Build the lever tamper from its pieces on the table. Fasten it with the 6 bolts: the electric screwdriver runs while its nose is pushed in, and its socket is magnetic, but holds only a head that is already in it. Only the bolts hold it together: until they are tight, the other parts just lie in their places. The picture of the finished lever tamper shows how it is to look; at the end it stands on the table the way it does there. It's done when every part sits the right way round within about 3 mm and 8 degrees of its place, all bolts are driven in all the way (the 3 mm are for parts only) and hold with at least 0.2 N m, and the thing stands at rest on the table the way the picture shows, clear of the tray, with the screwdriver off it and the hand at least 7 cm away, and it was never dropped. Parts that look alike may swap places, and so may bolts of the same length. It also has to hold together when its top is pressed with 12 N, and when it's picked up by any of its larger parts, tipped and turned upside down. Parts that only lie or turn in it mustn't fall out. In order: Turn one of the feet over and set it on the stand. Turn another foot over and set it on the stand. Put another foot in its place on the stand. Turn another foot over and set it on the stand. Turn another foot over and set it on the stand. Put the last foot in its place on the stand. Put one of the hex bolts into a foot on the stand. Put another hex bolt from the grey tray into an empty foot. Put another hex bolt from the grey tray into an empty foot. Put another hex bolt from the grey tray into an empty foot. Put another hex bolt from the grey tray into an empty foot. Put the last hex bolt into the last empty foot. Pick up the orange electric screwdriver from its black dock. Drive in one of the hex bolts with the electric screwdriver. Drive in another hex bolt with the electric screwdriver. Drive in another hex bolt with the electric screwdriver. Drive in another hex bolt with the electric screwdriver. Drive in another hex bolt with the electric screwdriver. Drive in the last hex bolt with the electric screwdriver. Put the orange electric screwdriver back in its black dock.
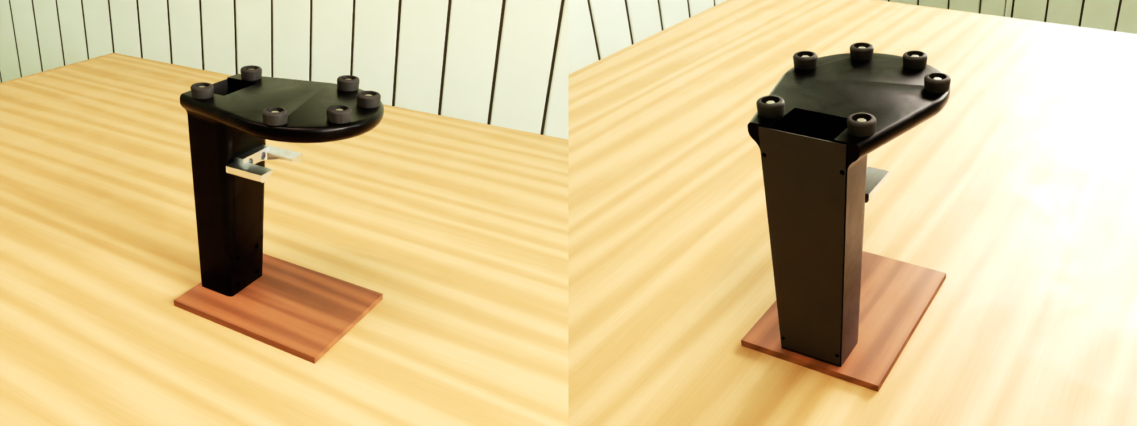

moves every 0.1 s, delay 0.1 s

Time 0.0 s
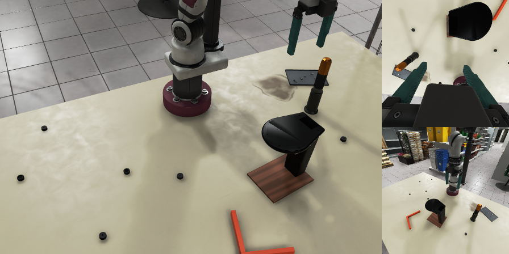C544 R574630460501600500410501457080

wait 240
R500500500500500500497
R498503498500501500500
R495507496499504499492
R489513491497508499500
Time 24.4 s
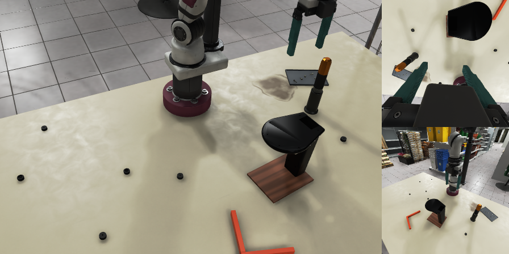C544 R573632459502600499409501459071

R483519485496511499489
R477524481495515499500
R471529478494519499490
R467531477493521499500
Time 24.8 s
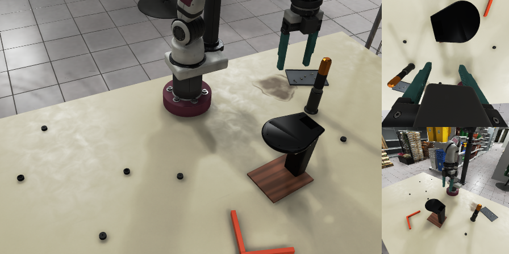C544 R563643451503600492402501480050

R465532477492522500489
R463532479492522501500
R462531480492522501492
R463532481492523502500
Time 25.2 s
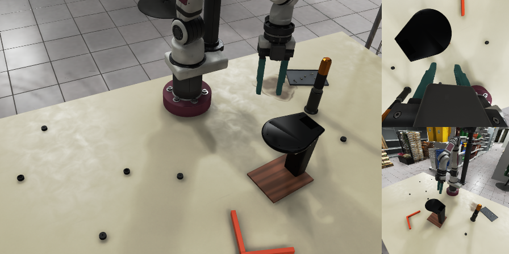C544 R548657442499598481401501513031

R463534482492523503500
R463534484492523504500
R462534485492522504500
R461534487492522504500
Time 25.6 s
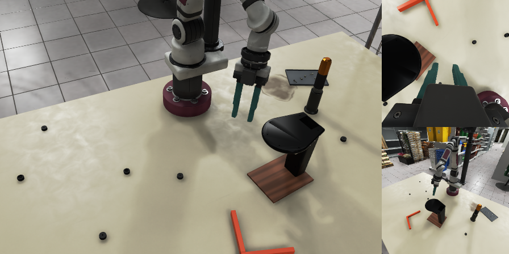C544 R532672434487595473411501546031

R460535489493522505500
R461536490494521506500
R462537492494520506500
R462538494495520506500
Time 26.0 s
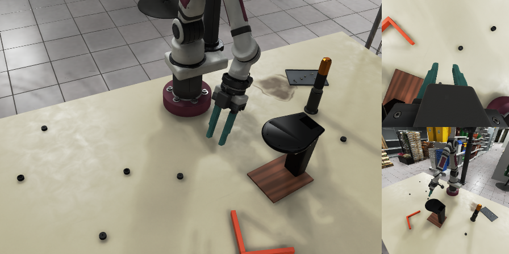C544 R515688429472592472430501571031

R464538494495519506500
R469534495496517505500
R475530497496514505500
R482522498497510504500
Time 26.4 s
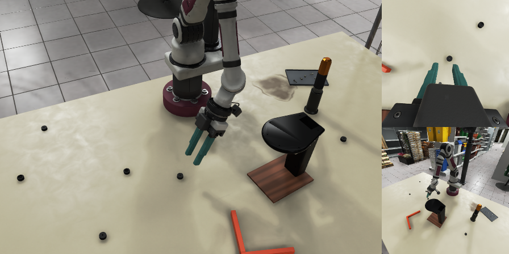C544 R503701427460589476448500585031

R488514499498506503500
R493507499499503501500
hold
hold
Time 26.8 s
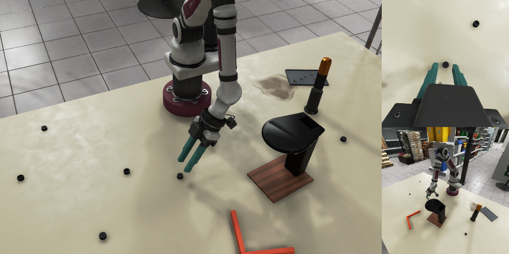C544 R498707427456587477455501589031

hold
hold
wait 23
R500502500499500502500
R499504500498500504500
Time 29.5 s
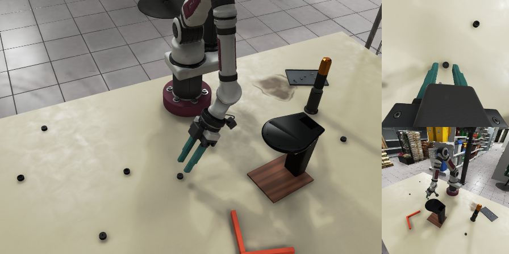C544 R498707427455586477455501589031

R498506500497500507500
R497508499495500511500
R496510498493500514500
R496510498493499515500
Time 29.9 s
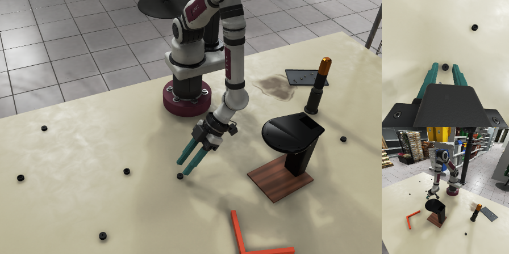C544 R497711427442576471455501590031

R497510499494499513500
R498509499495500509500
R498508500497500505500
R498506500498499502500
